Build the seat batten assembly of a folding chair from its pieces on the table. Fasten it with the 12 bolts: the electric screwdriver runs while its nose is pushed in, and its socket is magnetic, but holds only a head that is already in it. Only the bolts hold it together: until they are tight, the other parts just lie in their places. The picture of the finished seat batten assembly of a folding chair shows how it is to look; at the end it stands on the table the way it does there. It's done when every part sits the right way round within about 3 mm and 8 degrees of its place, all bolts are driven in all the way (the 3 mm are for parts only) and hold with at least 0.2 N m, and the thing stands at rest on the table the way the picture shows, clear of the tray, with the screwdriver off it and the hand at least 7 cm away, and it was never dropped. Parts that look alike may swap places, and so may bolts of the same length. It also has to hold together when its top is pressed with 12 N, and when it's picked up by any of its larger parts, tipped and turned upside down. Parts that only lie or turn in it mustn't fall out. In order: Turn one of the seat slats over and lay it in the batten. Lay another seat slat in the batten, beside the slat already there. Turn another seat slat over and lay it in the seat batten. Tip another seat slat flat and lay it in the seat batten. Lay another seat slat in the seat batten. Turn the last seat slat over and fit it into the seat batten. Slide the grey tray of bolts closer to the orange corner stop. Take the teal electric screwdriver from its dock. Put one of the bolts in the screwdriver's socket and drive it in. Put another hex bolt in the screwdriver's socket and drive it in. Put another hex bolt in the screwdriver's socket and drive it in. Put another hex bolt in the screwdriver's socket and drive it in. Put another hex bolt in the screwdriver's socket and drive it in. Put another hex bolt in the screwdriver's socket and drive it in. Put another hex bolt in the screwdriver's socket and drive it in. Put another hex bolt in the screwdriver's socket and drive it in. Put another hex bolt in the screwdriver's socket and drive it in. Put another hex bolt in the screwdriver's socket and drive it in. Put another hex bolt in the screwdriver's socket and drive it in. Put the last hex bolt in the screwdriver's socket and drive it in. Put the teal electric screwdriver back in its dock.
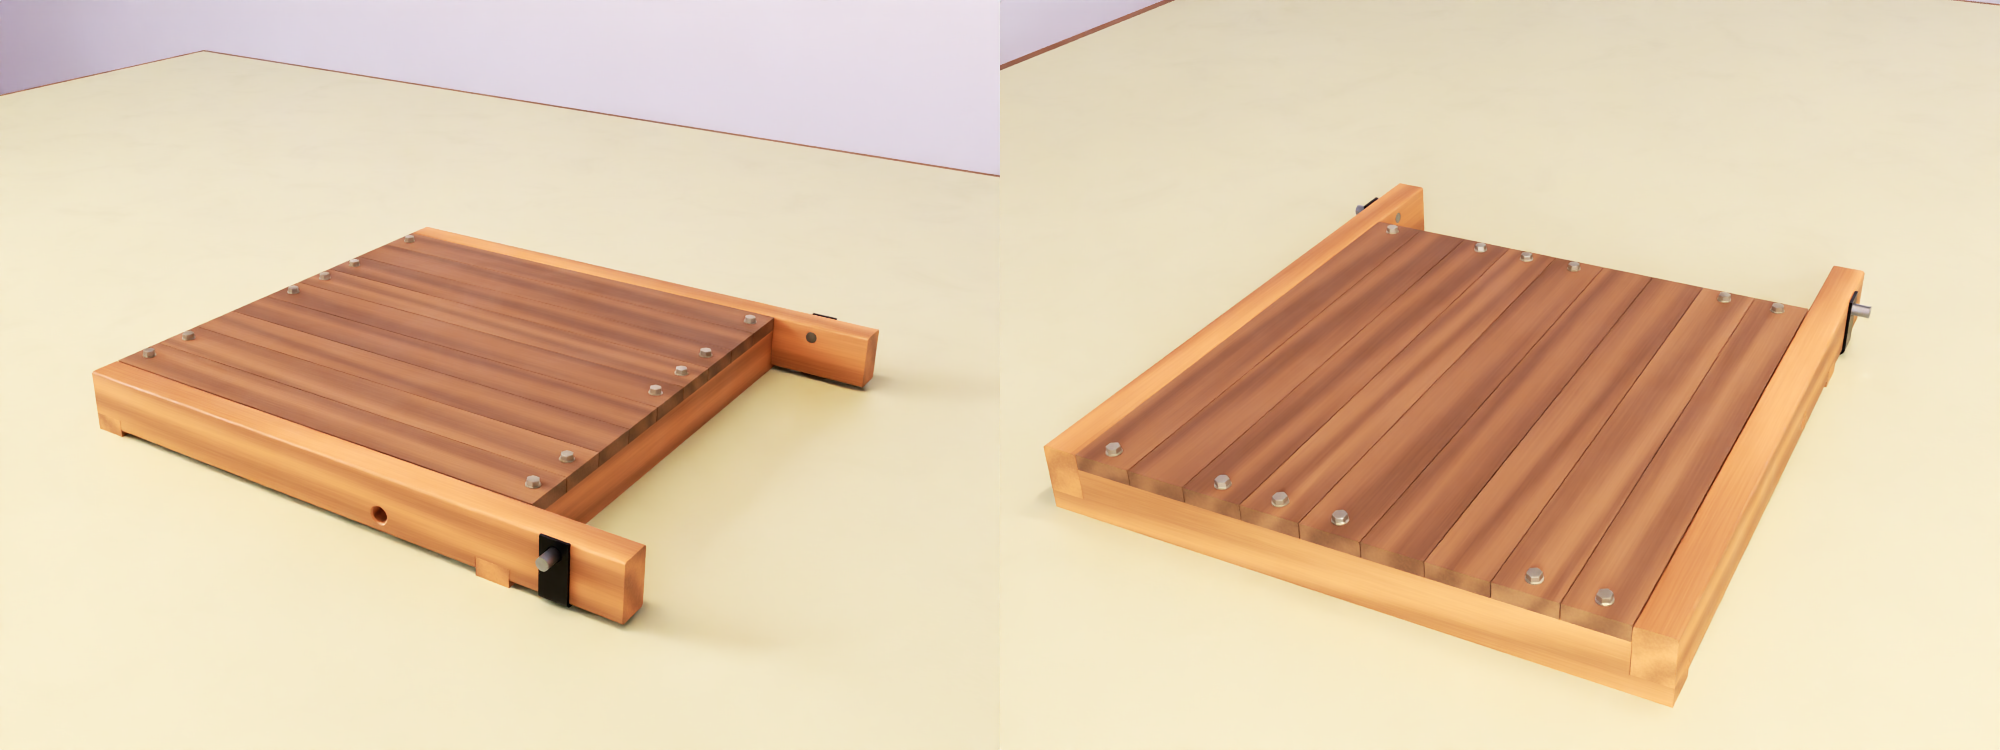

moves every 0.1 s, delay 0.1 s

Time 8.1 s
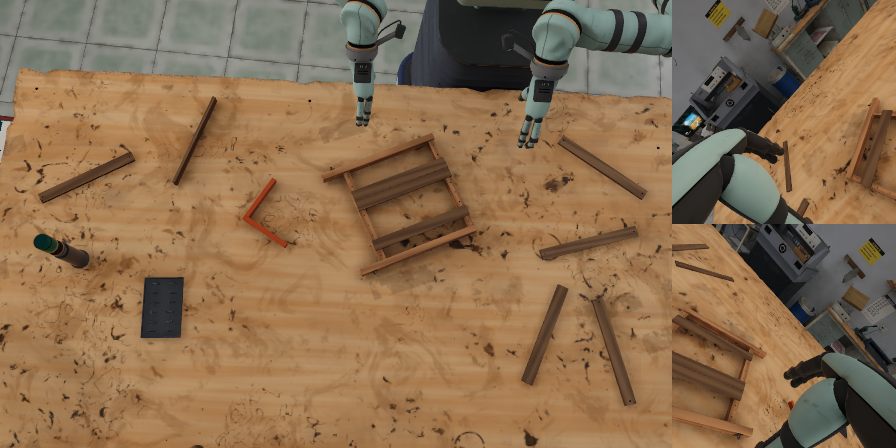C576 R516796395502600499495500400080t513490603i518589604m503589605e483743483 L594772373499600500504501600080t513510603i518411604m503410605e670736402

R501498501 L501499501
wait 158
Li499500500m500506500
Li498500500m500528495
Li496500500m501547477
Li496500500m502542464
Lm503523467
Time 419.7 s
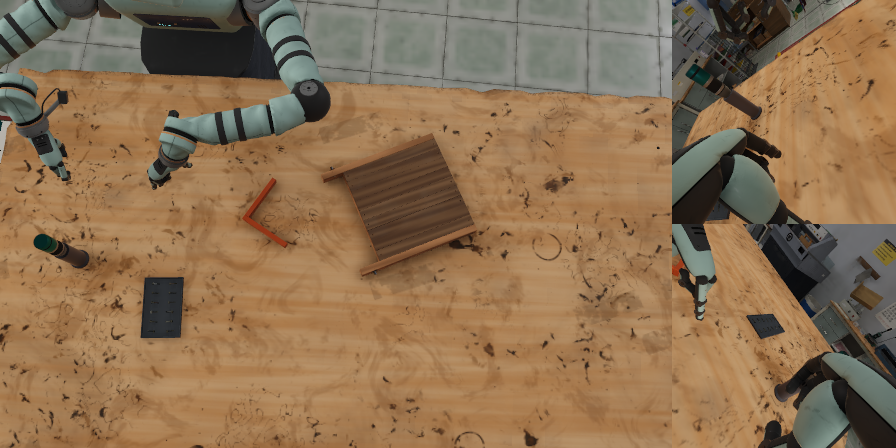C576 R342825367502600500528499404021t514516590i514563591m505537563e279815426 L398842367511599508584486552061t513511603i513411604m505464562e481798397

B500466500
B500470500
B500476500
B500481500
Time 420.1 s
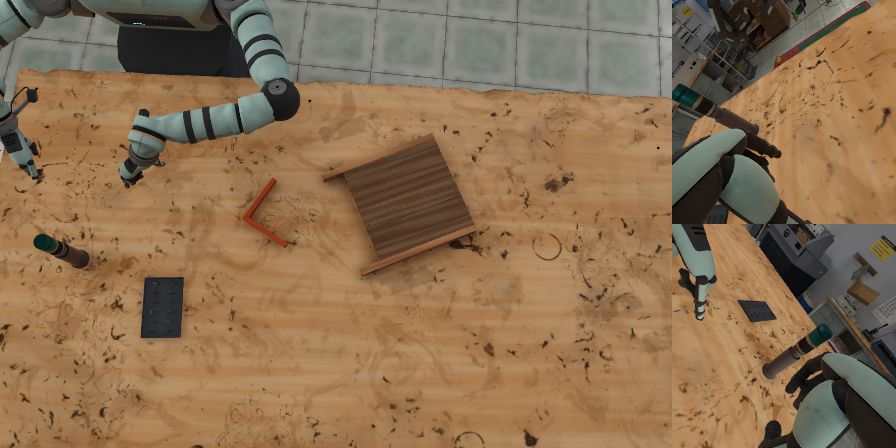C576 R327825368503600500528500404021t514516590i514563591m505537563e266815427 L383842368511599508584486552061t513511603i513411604m505464562e468798398

B500486500
B500491500
hold
hold
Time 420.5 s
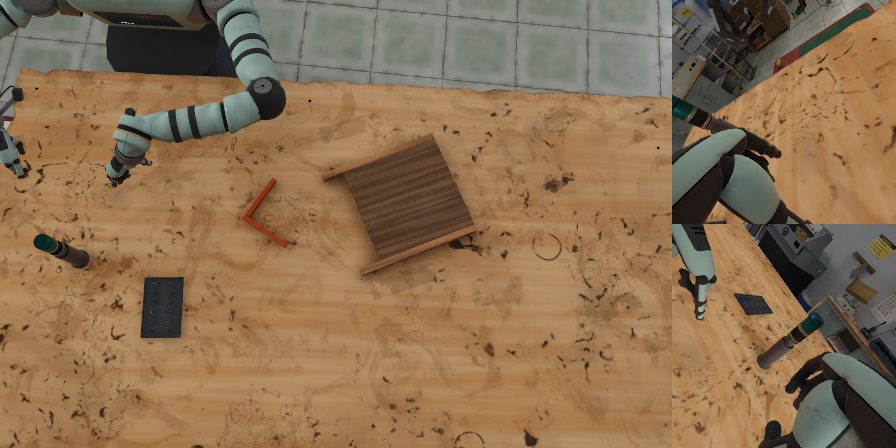C576 R321825369503600500528500404021t514516590i514563591m505537563e261815427 L377842368511599508584486552061t513511603i513411604m505464562e463798398

hold
hold
hold
hold
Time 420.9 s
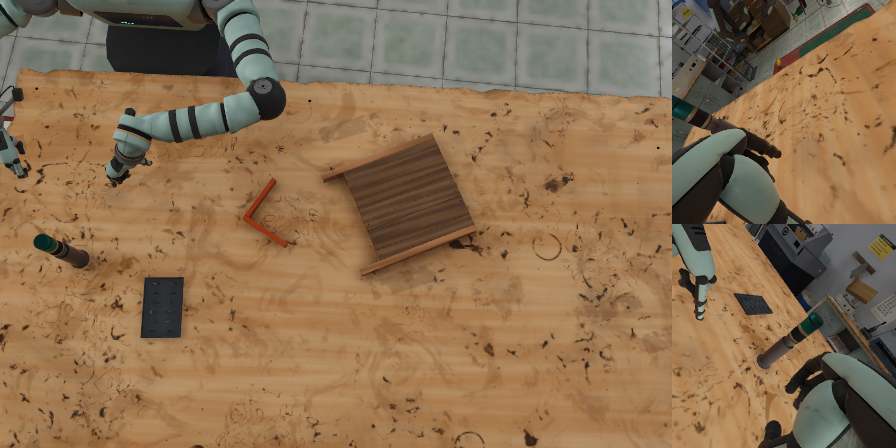C576 R322825369502600500528500404021t514516590i514563591m505537563e261815428 L378842368511599508584486552061t513511603i513411604m505464562e463798398

hold
hold
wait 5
L501499499500499500500t500491500i500505501
L502499496500497500500t500487496i500510499
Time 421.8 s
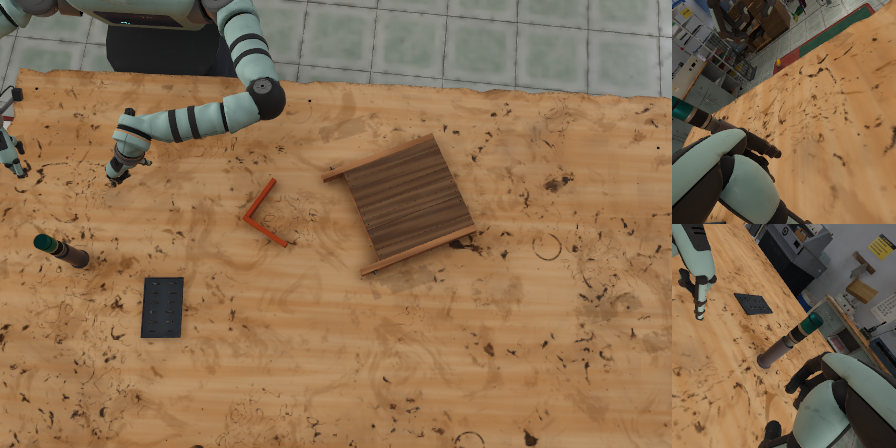C576 R322825369502600500528500404021t514516590i514563591m505537563e261815428 L378842368511599508584486552060t513510603i513411604m505464562e463798398

L504500491499494501500t500484489i500512494
L507502485498491501500t500487488i500513488
L509503479498488501500t500489491i500511489
L511504474498485501500t501489496i501510493
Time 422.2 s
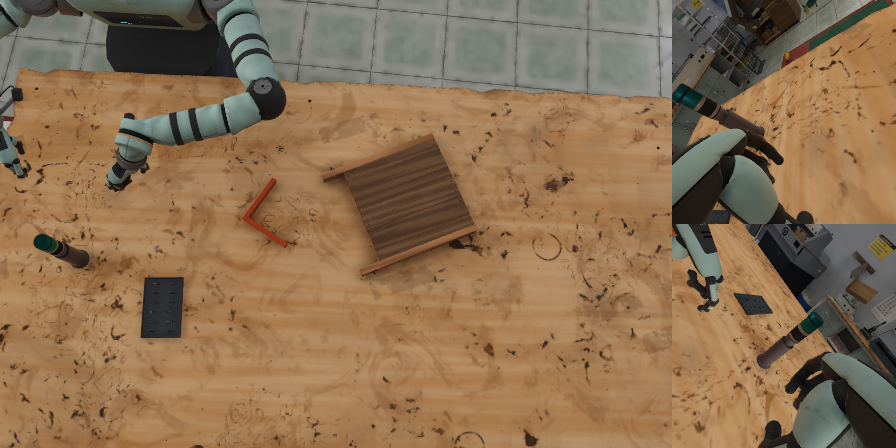C576 R322825369502600500528500404021t514516590i514563591m505537563e261815428 L380843363509599508578488561032t513491593i513429596m505464562e464798398

L512505472498483501500t501491498i501509497
L512505471497483501500t501489499i501510499
L512505471497483501500t501491500i501512500
L512505471497483501500t501495500i501505500
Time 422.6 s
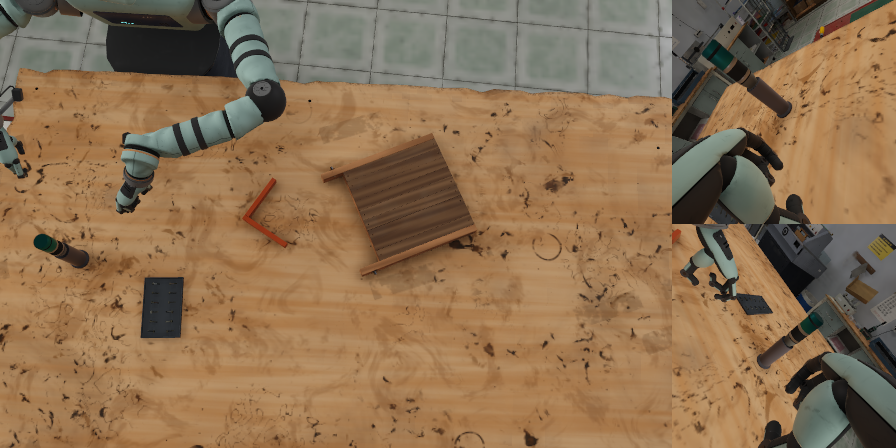C576 R322825369502600500528500404021t514516590i514563591m505537563e261815428 L385846349506600507560491579014t514479590i514441591m505464562e463799397

L512505470497483501500t501497500i501505500
L513504470497483501500t499503500i500502500
L513504470497483501500t499502499i501506498m500500499
L512505471497482501500t500496497i502510496m500500497
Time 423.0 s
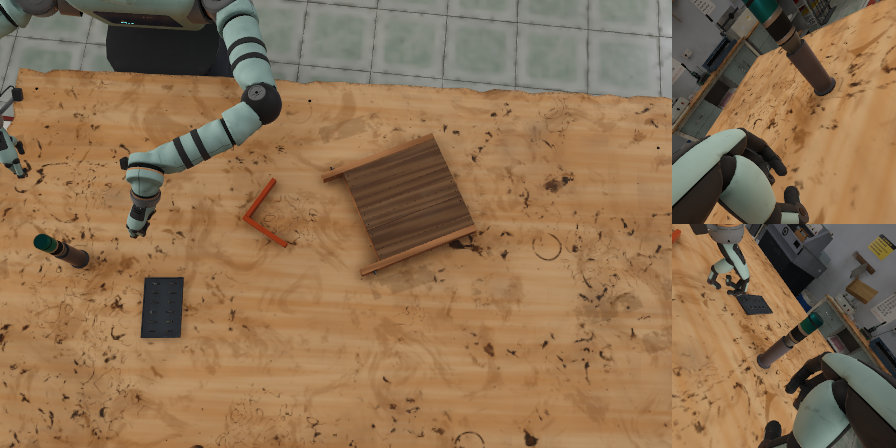C576 R322825369502600500528500404021t514516590i514563591m505537563e261815428 L390849336503600505538494592008t514476591i515447592m505464562e459801396

L512505471496482501500t501491496i502511495
L511505470496483501500t501491496m500500497
L509505473497485501500t500500502i498493504m500500503
L508504478498487500500m500500502
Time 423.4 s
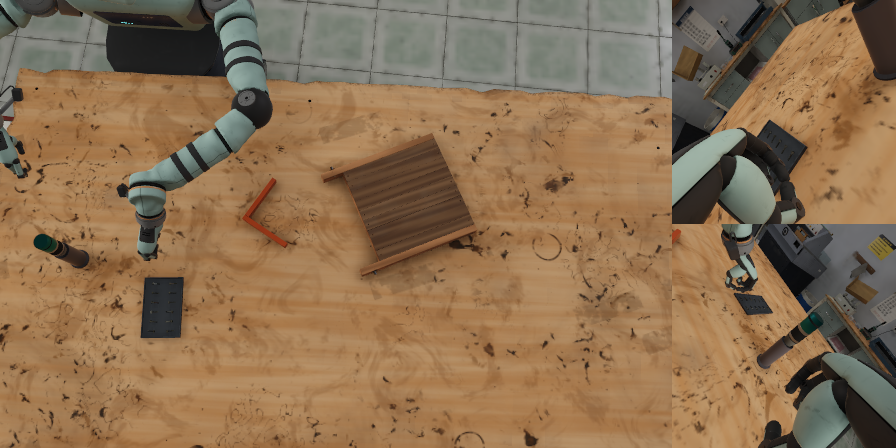C576 R322825369502600500528500404021t514516590i514563591m505537563e261815428 L394852322500600502512498599000t515469587i517458587m506464559e452804394

L507502485498490500500
L504500491498494500500m500500502
L502499496498497500500i500499500
hold
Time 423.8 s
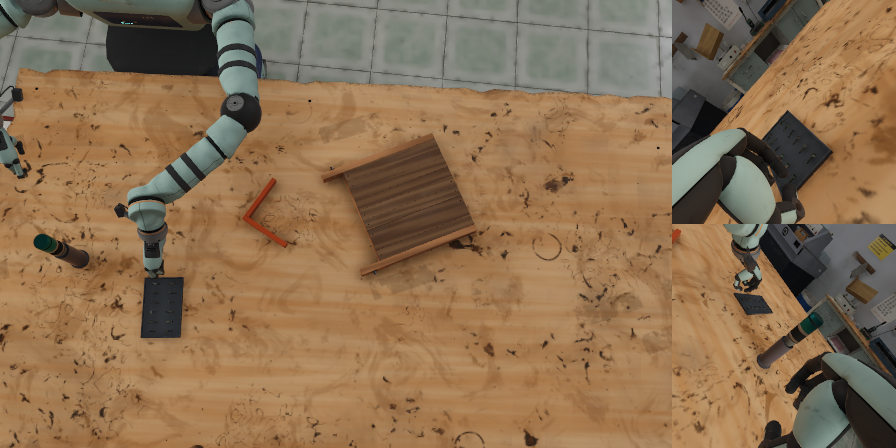C576 R322825369502600500528500404021t514516590i514563591m505537563e261815428 L396853315500600500499500600003t515472590i515449592m506464562e449805393

L501498501
hold
hold
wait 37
L501500501
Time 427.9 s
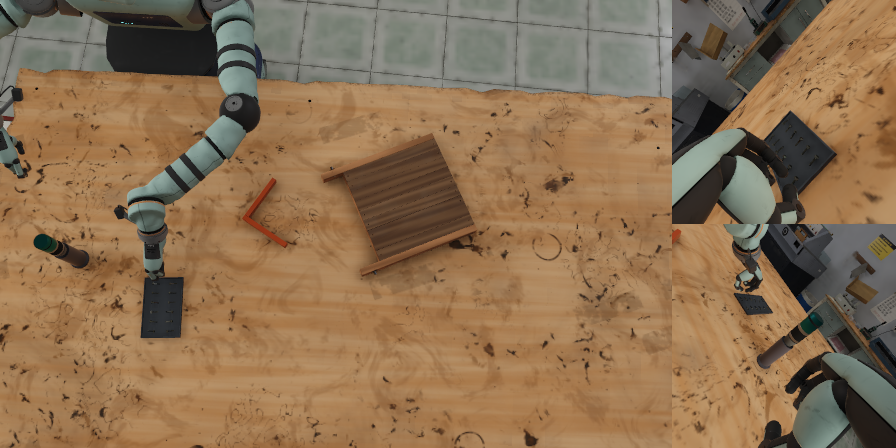C576 R322825369502600500528500404021t514516590i514563591m505537563e261815428 L397853315500600499499501600003t515472590i515449592m506464563e449805393

L500505498
L500511494
L500519489
L500524487500499501500
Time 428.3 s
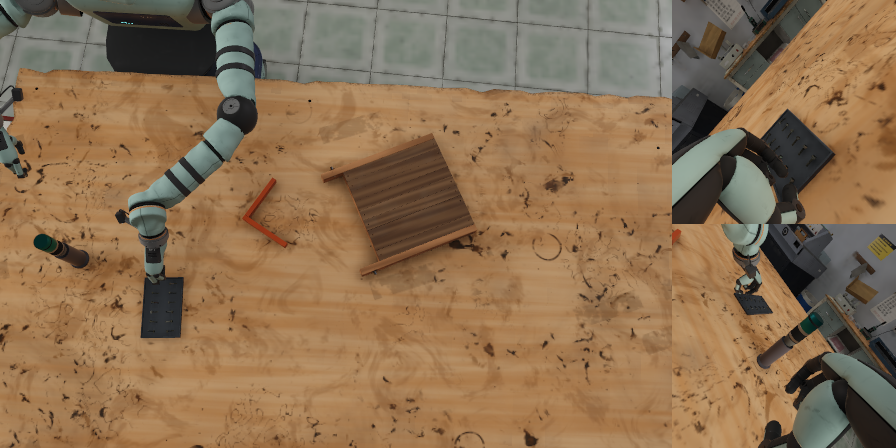C576 R322825369502600500528500404021t514516590i514563591m505537563e261815428 L396859311500600500499500600003t515472590i515449592m506464563e445809392

L499522491
L500516496499500500500
L501510500
L501505501e493503500
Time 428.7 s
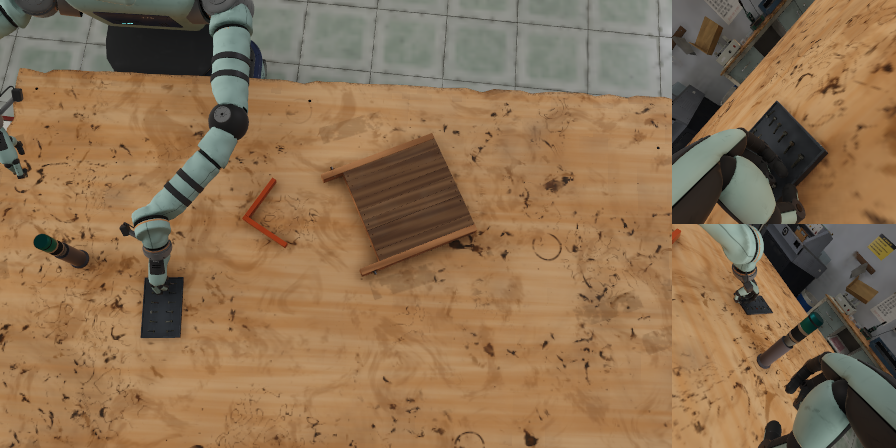C576 R322825368502600500528500404021t514516590i514563591m505537563e261815428 L396867308499600500498500600003t515472590i515449592m506464563e441814392

L501503502
hold
L500503502
Lt500497500i500502501
Lt500495500i500503501
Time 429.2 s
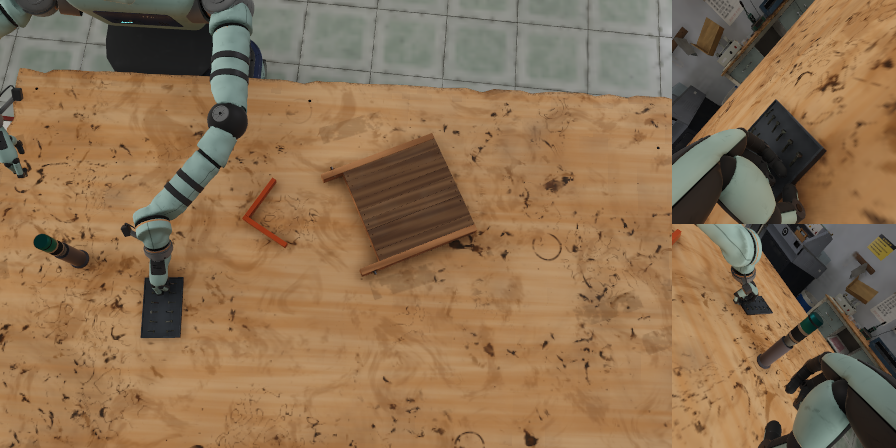C576 R322825369502600500528500404021t514516590i514563591m505537563e261815428 L396867308499600499498501600003t515472590i515449590m506464563e440814392

hold
Lt500501500i500503501
Li500503502
hold
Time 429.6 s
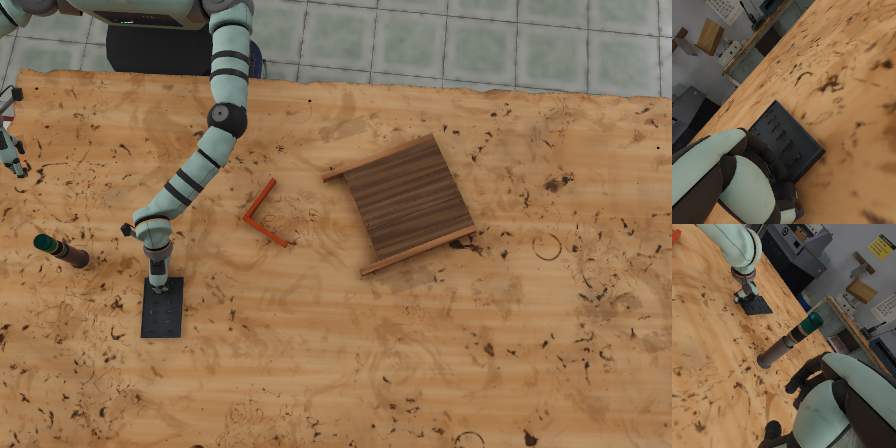C576 R322825369502600500528500404021t514516590i514563591m505537563e261815428 L396867308499600499498501600000t514471591i516453590m506464563e440814392

L501502503i500503502
L501503506i500503501
L501503508t500499500
L501502510t501494498i501502499m500500499
L501503514t501490496i501508496m500500497
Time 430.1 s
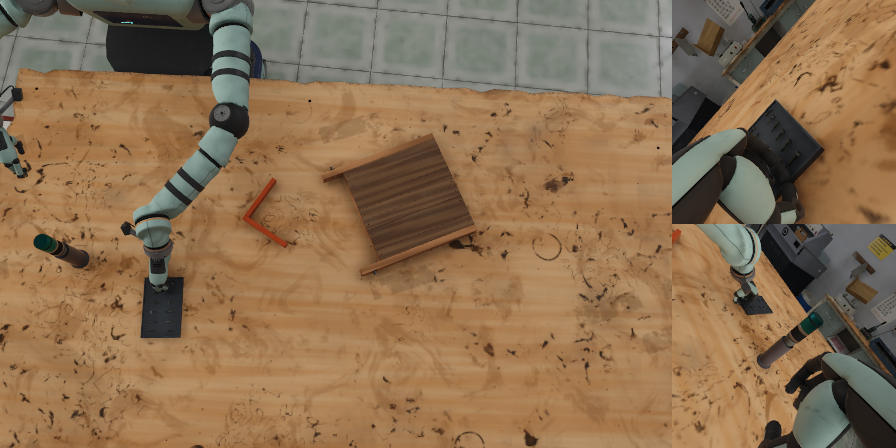C576 R322825369502600500528500404021t514516590i514563591m505537563e261815428 L396867309499600498498501600000t514471590i516453591m506464563e442813392

L501503517t501489494i502513493
L501504518m500500497
L500500517m500500497
L500500516
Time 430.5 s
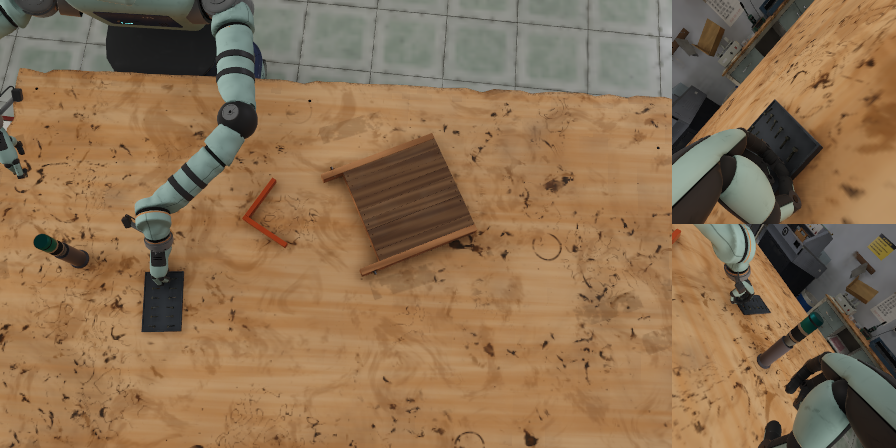C576 R322825369502600500528500404021t514516590i514563591m505537563e261815428 L396867315499600498498502600000t516465588i517453591m506464559e448811392

L500500516i501511494m500500497
L500501516
L500501516m500500497
L500501516
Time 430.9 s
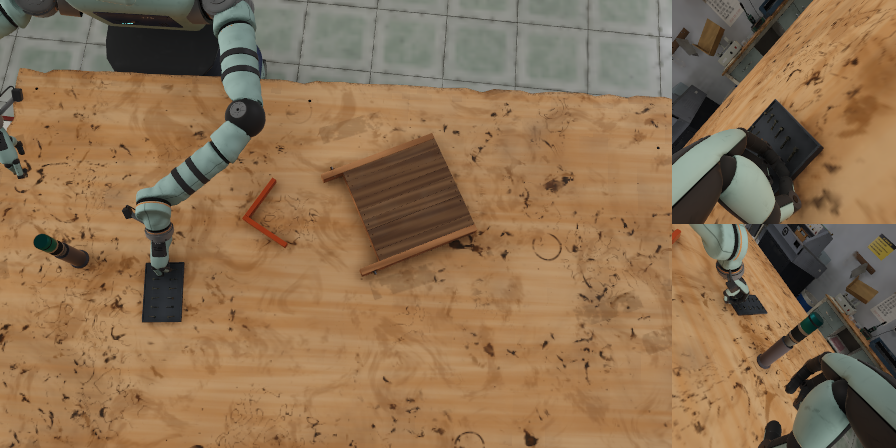C576 R322825368502600500528500404021t514516590i514563591m505537563e261815428 L396867320499600499498501600000t515465588i516453591m506464556e452810393

L500500516t501493496m500500498
L500500516m500499498
L500500516
L500501516
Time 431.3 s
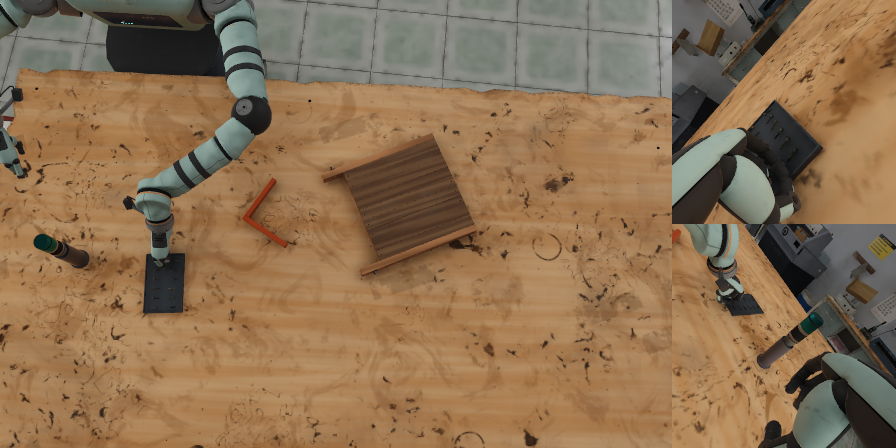C576 R322825368502600500528500404021t514516590i514563591m505537563e261815428 L396867326499600499498501600000t515465588i516453591m506463553e456808394

L500501516
L500501516e502499501
L500500515
L500500516
